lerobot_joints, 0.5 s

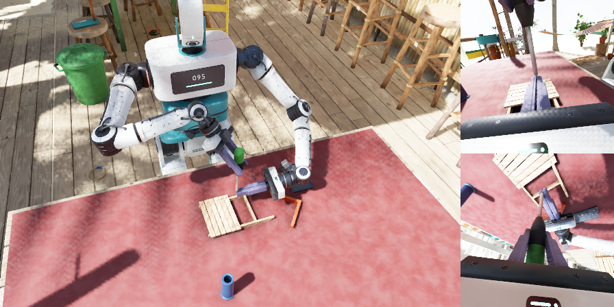R joints 83 25 -78 117 61 -72 46, 459 64 256, 43 47 -77, -74 67 0, 35. L joints 35 38 -53 70 139 -70 76, 451 64 101, -9 -99 -14, -100 9 0, 1. Torso joints 367. Base. Camera 1231 -249 1186, -66 23 -72, 32 95 1
{"right_j1.pos": 83.4, "right_j2.pos": 24.6, "right_j3.pos": -78.5, "right_j4.pos": 117.2, "right_j5.pos": 61.0, "right_j6.pos": -72.2, "right_j7.pos": 45.6, "right_grip.pos": 27, "left_j1.pos": 35.1, "left_j2.pos": 37.9, "left_j3.pos": -52.9, "left_j4.pos": 70.4, "left_j5.pos": 139.1, "left_j6.pos": -70.1, "left_j7.pos": 76.4, "left_grip.pos": 1, "t1.pos": 367.3, "forward.pos": 0.0, "left.pos": 0.0, "turn_left.pos": 0.0}

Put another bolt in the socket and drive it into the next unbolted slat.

{"right_j1.pos": 82.8, "right_j2.pos": 28.6, "right_j3.pos": -77.6, "right_j4.pos": 113.1, "right_j5.pos": 73.7, "right_j6.pos": -63.3, "right_j7.pos": 21.7, "right_grip.pos": 0, "left_j1.pos": 45.8, "left_j2.pos": 27.7, "left_j3.pos": -57.3, "left_j4.pos": 50.0, "left_j5.pos": 136.7, "left_j6.pos": -89.3, "left_j7.pos": 72.4, "left_grip.pos": 0, "t1.pos": 367.0, "forward.pos": -0.2, "left.pos": 0.0, "turn_left.pos": 0.0}
